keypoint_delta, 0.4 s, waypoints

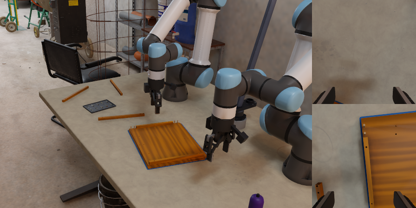R 23 683 1417, 1 100 0, 22 0 -98, 85. L 238 637 977, 0 100 0, -73 0 -69, 84. Camera 1547, 2 43 90, 100 -4 0

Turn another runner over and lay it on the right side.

R406537524548501500451501501
